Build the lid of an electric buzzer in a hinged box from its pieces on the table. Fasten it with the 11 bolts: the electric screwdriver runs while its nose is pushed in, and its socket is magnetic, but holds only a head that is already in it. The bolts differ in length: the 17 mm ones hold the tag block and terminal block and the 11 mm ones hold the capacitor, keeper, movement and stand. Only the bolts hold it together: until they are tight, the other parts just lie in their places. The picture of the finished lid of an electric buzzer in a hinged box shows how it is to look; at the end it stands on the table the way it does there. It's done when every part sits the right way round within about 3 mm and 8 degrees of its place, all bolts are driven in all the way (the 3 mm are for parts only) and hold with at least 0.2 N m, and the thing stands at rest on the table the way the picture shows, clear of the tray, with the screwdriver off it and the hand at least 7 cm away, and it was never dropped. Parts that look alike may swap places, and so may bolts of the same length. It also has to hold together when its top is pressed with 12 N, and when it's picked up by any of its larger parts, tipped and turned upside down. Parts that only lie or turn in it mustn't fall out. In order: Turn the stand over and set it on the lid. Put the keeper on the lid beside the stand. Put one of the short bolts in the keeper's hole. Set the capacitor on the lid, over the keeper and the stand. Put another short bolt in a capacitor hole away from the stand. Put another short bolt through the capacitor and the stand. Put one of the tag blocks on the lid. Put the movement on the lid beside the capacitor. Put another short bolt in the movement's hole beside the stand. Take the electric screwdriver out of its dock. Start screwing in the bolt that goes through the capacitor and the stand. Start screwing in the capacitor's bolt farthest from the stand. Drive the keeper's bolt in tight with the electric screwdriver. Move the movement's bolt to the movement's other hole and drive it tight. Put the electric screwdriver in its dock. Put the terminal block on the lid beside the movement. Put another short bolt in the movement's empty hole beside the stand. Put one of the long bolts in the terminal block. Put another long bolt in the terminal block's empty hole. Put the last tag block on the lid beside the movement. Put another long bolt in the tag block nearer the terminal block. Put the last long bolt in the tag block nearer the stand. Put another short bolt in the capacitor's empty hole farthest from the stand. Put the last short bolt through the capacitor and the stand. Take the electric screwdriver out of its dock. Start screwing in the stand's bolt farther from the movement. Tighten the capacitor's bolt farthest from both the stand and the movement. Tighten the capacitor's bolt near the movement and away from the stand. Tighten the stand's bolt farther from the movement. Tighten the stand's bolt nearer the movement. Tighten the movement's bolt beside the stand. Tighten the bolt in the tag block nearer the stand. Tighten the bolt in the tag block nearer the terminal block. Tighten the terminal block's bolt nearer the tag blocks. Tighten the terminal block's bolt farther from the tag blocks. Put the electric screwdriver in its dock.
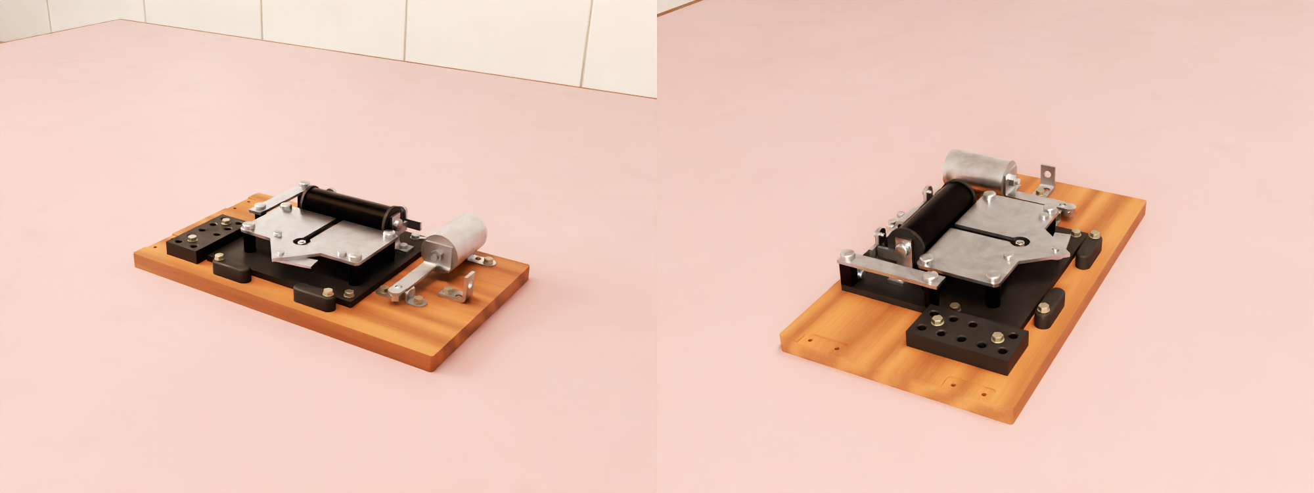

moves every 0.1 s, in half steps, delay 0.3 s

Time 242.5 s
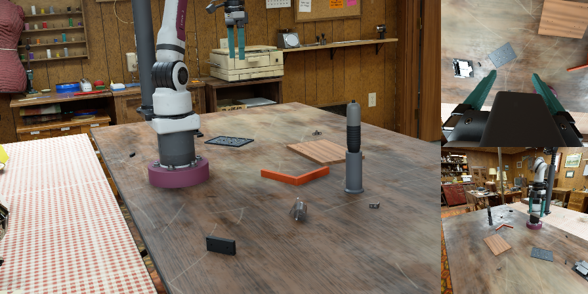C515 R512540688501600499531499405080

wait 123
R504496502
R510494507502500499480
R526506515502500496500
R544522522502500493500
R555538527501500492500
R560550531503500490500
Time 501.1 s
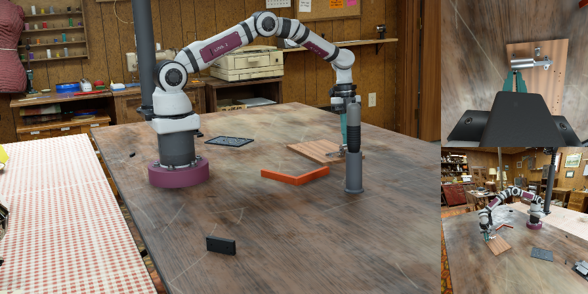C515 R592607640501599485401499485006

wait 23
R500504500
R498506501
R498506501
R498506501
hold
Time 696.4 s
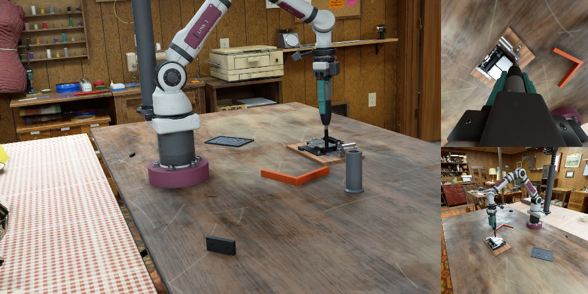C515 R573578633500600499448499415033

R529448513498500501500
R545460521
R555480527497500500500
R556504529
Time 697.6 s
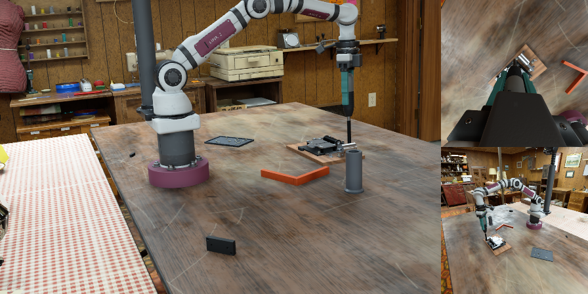C515 R592576642500600497448497415033

hold
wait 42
R495496494
R489494485
R489498485
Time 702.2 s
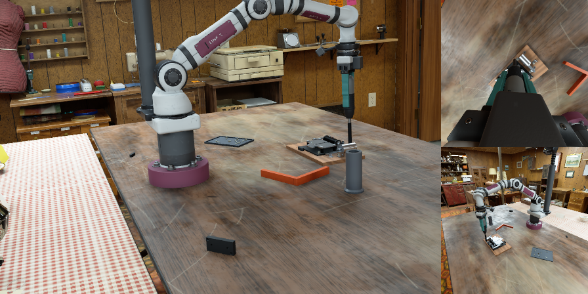C515 R592577643500600497448497415033

R493504490498500501500
R496506495
R499504498
R500502500
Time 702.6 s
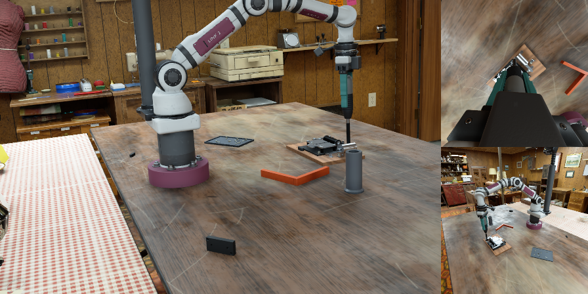C515 R590577640500600497448497415033

R500502500
R500502500
R500502500
R502504499
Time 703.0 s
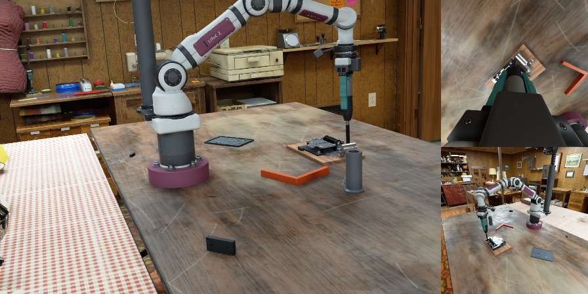C515 R590578640500600496448496415033

R502504499
R502506499
R500508500
hold
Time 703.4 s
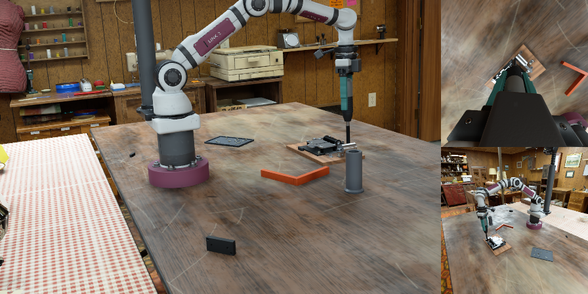C515 R590578640500600496448496415033

hold
R500506497
hold
hold
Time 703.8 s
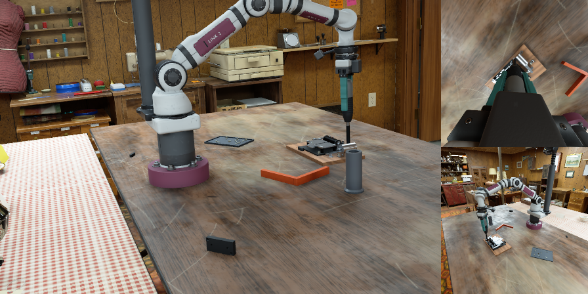C515 R590579640500600497448497415033

hold
hold
hold
hold
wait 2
